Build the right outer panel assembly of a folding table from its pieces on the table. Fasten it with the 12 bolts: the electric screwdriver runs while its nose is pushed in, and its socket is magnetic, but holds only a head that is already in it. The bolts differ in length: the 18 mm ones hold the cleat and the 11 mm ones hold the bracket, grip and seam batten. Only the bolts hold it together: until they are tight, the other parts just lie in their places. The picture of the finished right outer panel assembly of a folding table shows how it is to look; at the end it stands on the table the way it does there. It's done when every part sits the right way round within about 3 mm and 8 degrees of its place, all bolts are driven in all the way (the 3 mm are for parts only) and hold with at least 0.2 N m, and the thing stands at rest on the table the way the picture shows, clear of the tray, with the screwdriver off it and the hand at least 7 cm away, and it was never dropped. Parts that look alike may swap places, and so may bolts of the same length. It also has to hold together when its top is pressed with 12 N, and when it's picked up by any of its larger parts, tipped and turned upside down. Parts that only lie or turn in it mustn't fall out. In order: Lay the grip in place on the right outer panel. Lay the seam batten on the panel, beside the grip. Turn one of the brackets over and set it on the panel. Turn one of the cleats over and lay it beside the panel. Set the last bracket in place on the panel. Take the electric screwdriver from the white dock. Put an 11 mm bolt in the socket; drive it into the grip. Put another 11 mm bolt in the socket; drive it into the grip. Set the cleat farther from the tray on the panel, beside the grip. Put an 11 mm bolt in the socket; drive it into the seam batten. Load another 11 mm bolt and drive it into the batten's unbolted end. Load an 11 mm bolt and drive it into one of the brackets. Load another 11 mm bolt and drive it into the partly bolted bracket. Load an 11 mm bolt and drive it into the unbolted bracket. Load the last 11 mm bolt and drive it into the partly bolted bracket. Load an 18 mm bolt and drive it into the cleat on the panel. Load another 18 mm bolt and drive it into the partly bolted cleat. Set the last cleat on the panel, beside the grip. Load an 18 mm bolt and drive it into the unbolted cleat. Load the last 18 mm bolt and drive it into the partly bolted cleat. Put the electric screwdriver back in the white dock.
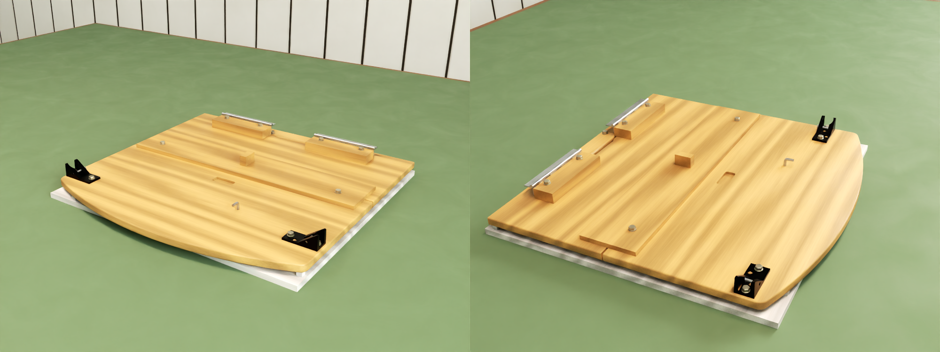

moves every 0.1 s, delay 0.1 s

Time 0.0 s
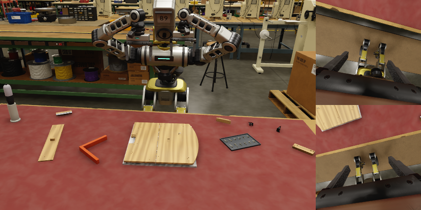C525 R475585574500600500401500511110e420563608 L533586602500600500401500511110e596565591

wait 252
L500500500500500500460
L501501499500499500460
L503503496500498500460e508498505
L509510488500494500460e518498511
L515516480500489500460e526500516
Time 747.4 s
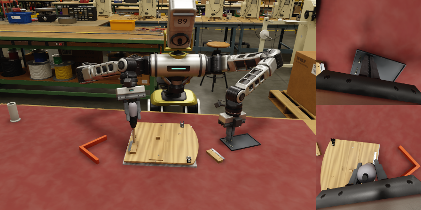C525 R476619476513590458404500470033e415593540 L580654495500600500591500541002e631575540

hold
hold
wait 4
L500501499501500500490
R500505500501498500500 L500500499
R501501500500495500500 L500498500500500500500
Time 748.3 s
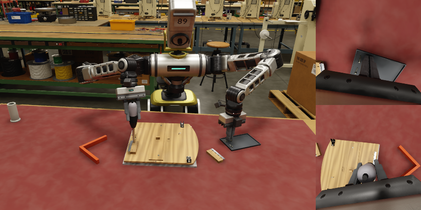C525 R476619476512590458404500471033e415593540 L580655495500600500591500541002e631575540

R501498501500495500500 L500495500
R500498500 L500492500
R500498500 L500489499
R500496500 L500488500
R500493500 L500489500
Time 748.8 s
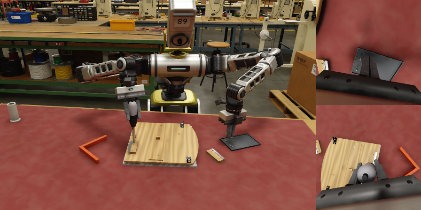C525 R476618476515590459406500466033e414593541 L580651495500600500591500541002e631574541

R500491500 L500491501
R500494501 L500494500
hold
R500499500
hold
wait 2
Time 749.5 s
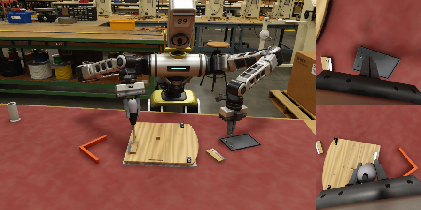C525 R476616476514590459406500466033e415592540 L580647495500600500591500541002e631572542

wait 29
R500498500 L500499500
R500496500 L500498500
R502490501500500499500 L500493500
R506481502500501498500 L499486500500502501500
R518477504501505494500 L496482499499508504500
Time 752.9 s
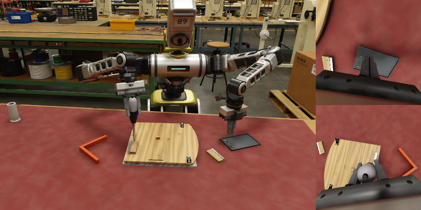C525 R476613476515590459406501466033e415591540 L580645495500600500591500541002e631572542

R537481506501509487500 L491482497498518509500
R549488508502511483500 L485487496496528514500
R553493509503512481500 L480493496493535517500e511512505
R554495509504513480500 L478497495490539518500
R557495510504513479500 L477498495487540519500
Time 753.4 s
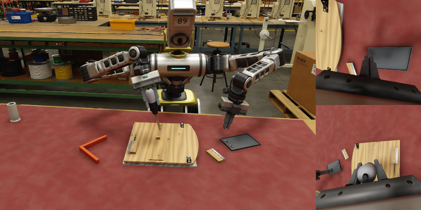C525 R498606480531585459405527485033e422589533 L572638493477597497597523495002e635574545

R556496509505512479500 L477498495484538519500
R550495507506511481500 L478497495482536518500
R536496504505508486500 L478497496480534518500
R519498502502504493500 L477497496477534518500
R507499501501501497500 L477496495473533518500
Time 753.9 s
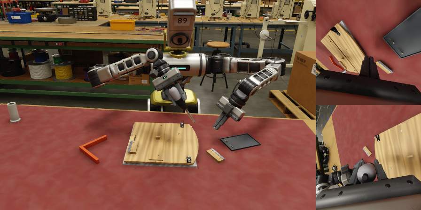C525 R523604484549577459417556506033e433591525 L560637490444582495559536428002e640586546

L477495494470531518500
L478496495472526517500e500520500
L480497497476520514500
L482497498483513509500
L486499499491507504500
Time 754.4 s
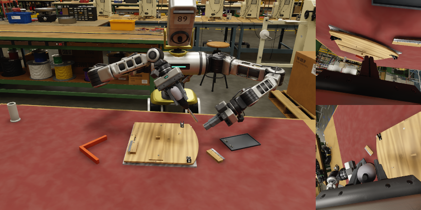C525 R524604484550576459418557507033e433591525 L548635488420560493510502401002e640597546

L490499499
L495500500
L498500500500500500500
hold
L500500500
hold
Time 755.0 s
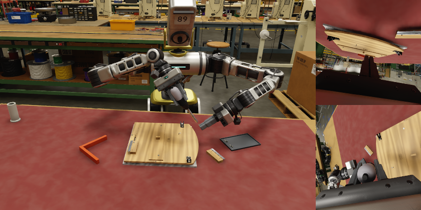C525 R524604484550576459418557507033e433591525 L545635487418557493507497400002e639599544

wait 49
L499498501
L496496502
L495494501
L495494501
L497494500
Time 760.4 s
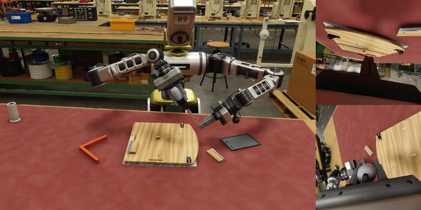C525 R524604484550576459418557507033e433591525 L543633488419558493507497400002e638598544

L498495500
L498497500
hold
L498499500
hold
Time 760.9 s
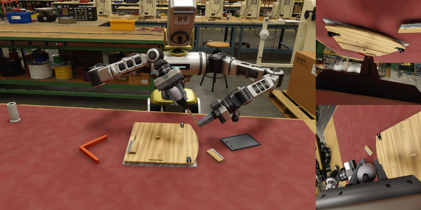C525 R524604484550576459418557507033e433591525 L542631488419558493507497400002e638598543

L498500500
hold
hold
hold
L500499500
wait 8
L499499500500500500500
L499499500500500497500
R501500500499500499500 L500498500500500494500
